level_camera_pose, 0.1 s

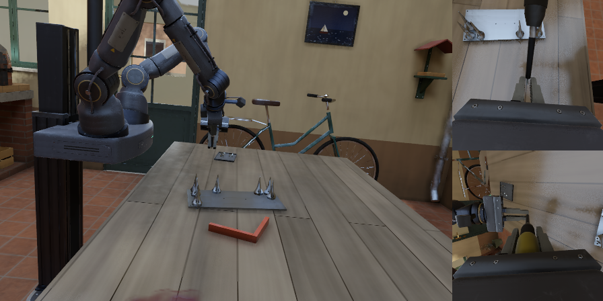R -28 202 1191, 0 71 70, 15 69 -71, 35. L -29 290 1291, -2 79 -61, -100 -1 2, 10. Base. Camera 415, 2 23 97, 100 -9 0
R493550548500571570515569429035 L493573573498579439400499502010 B500500500

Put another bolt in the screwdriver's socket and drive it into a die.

R493549546500572570515569429000 L493571574498579439400499502009
